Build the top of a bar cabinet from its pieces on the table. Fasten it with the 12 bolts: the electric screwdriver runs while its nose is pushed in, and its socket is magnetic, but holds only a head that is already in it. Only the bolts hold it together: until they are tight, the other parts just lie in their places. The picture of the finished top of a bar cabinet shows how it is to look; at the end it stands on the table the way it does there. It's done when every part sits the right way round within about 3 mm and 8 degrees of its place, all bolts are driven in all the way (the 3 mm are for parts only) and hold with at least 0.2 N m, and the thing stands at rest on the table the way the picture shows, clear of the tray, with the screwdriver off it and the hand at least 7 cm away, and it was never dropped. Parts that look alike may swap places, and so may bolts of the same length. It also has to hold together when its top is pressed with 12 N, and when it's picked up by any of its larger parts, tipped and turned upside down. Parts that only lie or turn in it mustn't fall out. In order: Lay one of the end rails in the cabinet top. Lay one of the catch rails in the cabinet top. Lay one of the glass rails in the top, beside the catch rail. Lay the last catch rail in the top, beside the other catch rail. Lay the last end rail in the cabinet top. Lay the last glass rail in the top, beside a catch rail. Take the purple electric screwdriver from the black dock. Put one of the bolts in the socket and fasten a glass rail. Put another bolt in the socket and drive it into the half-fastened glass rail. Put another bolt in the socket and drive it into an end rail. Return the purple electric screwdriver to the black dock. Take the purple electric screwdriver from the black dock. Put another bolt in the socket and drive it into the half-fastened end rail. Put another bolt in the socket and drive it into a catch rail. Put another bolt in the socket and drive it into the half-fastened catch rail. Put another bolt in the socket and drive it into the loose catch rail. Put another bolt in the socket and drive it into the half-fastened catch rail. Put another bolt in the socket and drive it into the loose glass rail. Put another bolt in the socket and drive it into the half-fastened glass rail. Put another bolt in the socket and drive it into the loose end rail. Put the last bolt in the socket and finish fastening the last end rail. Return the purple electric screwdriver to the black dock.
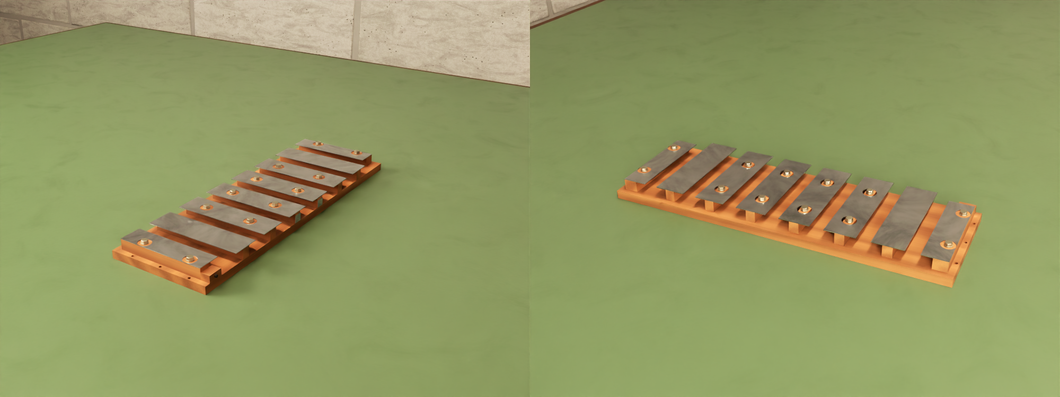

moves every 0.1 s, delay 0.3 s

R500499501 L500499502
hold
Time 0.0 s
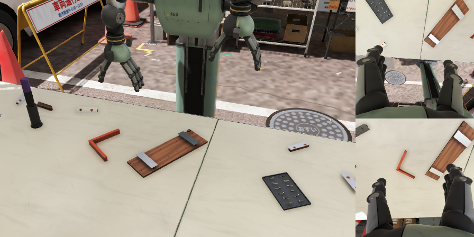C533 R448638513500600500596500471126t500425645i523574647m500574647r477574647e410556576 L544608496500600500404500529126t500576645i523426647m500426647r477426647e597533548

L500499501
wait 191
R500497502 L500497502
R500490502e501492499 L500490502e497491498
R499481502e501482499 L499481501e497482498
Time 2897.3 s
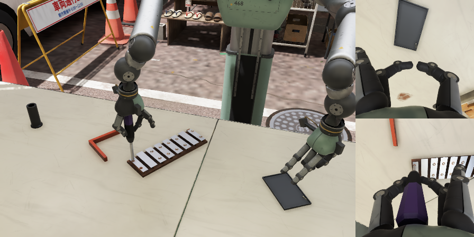C533 R459663476495599510575497566021t500479644i523587642m500517645r477578645e480566539 L601667435497600506589500545006t500513629i523399631m500489631r477397629e629574498

hold
R501500504
R501503504
R501505504
R501505504
Rt500523490
R500504504
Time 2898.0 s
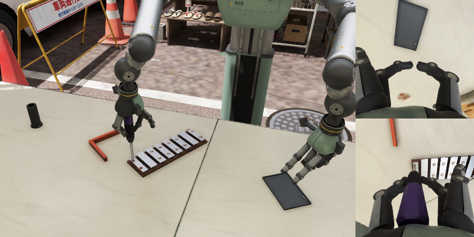C533 R459664476495599510575498566021t500479644i523587642m500517645r477578645e480566539 L602667436497600506589500545006t500513629i523399631m500489631r477397629e629574498

R501504504
R501504504
R501504504
hold
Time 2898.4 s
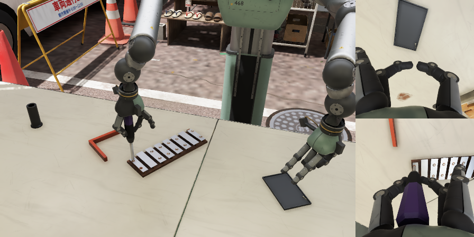C533 R459664477495599510575498566021t500479644i523587642m500517644r477578645e480566539 L602667436497600506589500545006t500513629i523399631m500489631r477397629e629574498

R501504503
hold
R502504503
R502505503
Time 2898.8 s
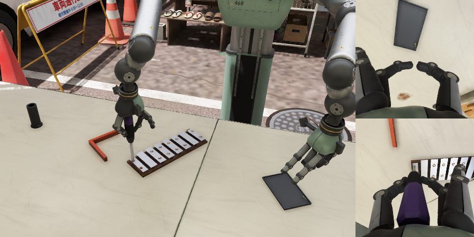C533 R459665477495599510575498566021t500479644i523587642m500517644r477578645e479566540 L602667436497600506589500545006t500513629i523399631m500489631r477397629e629574498

hold
R501504503
hold
R501505503
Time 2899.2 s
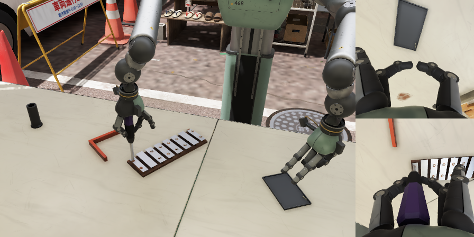C533 R459665477495599510575498566021t500479644i523587642m500517644r477578645e479567540 L602667436497600506589500545006t500513629i523399631m500489631r477397629e629574498

hold
hold
hold
hold
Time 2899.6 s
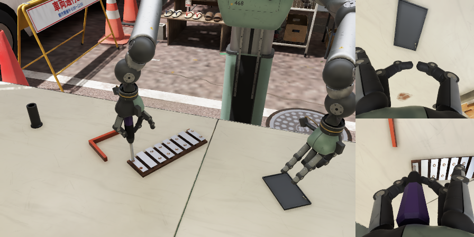C533 R459665477495599510575498566021t500479644i523587642m500517644r477578645e479567539 L602667436497600506589500545006t500513629i523399631m500489631r477397629e629574498

hold
hold
hold
hold
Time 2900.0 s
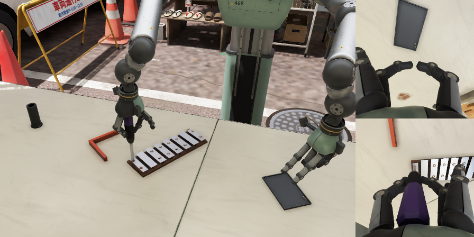C533 R459665477495599510575498566021t500479644i523587642m500517644r477578645e479567539 L602667436497600506589500545006t500513629i523399631m500489631r477397629e629574498

hold
hold
R501504503e509518496
R501505503
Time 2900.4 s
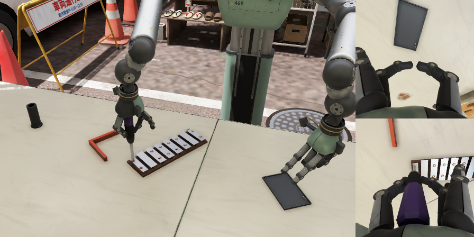C533 R459665477495599510575498566021t500479644i523587642m500517644r477578645e479567539 L602667436497600506589500545006t500513629i523399631m500489631r477397629e629574498

hold
hold
hold
hold
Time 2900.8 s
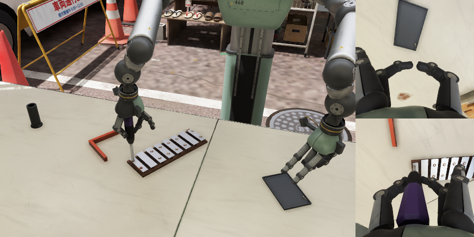C533 R459666477495599510575498566021t500479644i523587642m500517644r477578645e480570539 L602667436497600506589500545006t500513629i523399631m500489631r477397629e629574498

hold
R501505504
hold
hold
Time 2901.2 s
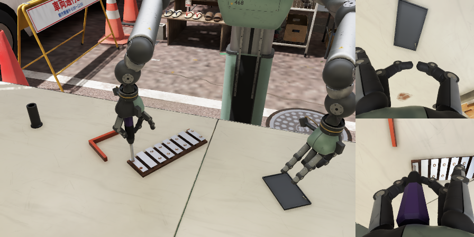C533 R459666477495599510575498566021t500479644i523587642m500517644r477578645e480570539 L602667436497600506589500545006t500513629i523399631m500489631r477397629e629574498

hold
hold
R501505504
hold
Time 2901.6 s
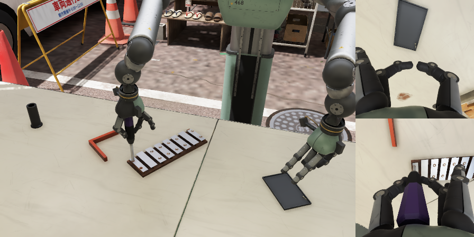C533 R459666477495599510575498566021t500479644i523587642m500517644r477578645e480570539 L602667436497600506589500545006t500513629i523399631m500489631r477397629e629574498

hold
hold
hold
R501505504
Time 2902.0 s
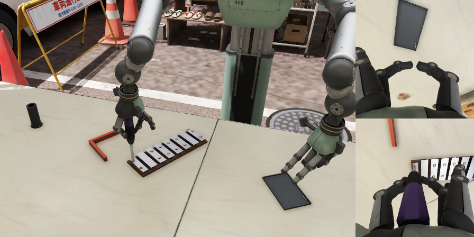C533 R459666477495599510575498566021t500479644i523587642m500517644r477578645e480570539 L602667436497600506589500545006t500513629i523399631m500489631r477397629e629574498

hold
hold
hold
hold
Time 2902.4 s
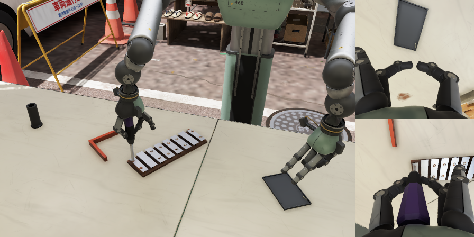C533 R459666477495599510575498566021t500479644i523587642m500517644r477578645e480570539 L602667436497600506589500545006t500513629i523399631m500489631r477397629e629574498

R500505504
hold
R501505504
hold
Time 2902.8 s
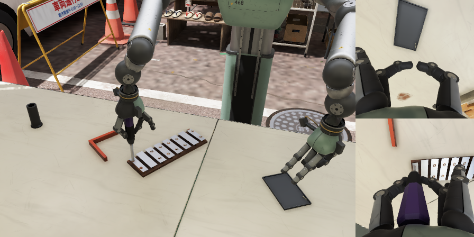C533 R459666477495599510575498566021t500479644i523587642m500517644r477578645e480570539 L602667436497600506589500545006t500513629i523399631m500489631r477397629e629574498

hold
hold
hold
hold
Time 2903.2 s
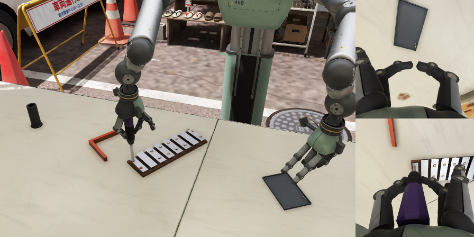C533 R459666477495599510575498566021t500479644i523587642m500517644r477578645e480571539 L602667436497600506589500545006t500513629i523399631m500489631r477397629e629574498

hold
R501505504
hold
hold
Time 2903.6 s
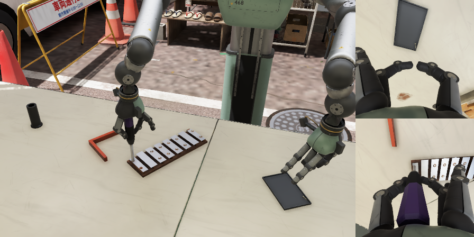C533 R459666477495599510575498566021t500479644i523587642m500517644r477578645e480571539 L602667436497600506589500545006t500513629i523399631m500489631r477397629e629574498

hold
hold
hold
hold
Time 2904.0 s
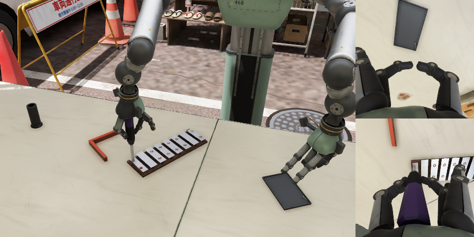C533 R459667477495599510575498566021t500479644i523587642m500518645r477578645e480571539 L602667436497600506589500545006t500513629i523399631m500489631r477397629e629574498

hold
hold
hold
hold
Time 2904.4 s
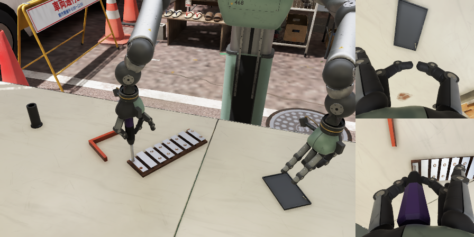C533 R459667477495599510575498566021t500479644i523587642m500518645r477578645e480571539 L602667436497600506589500545006t500513629i523399631m500489631r477397629e628574498

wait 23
R502506508500500501500
R506503511496500504500e471497517
R509499512492500506500
R510499515489500508500
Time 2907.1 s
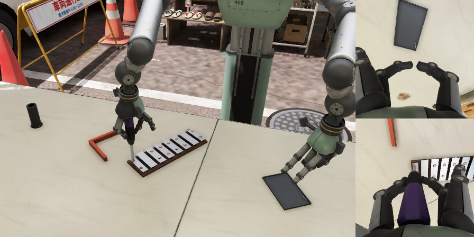C533 R460667477494599510575498566021t500479644i523587642m500518644r477578645e480571539 L602667436497600506589500545006t500513629i523399631m500489631r477397629e628574498

R512501517487500510500
R514504518486500511500 L501500503
R515506518486500510500
R511504514490500507500
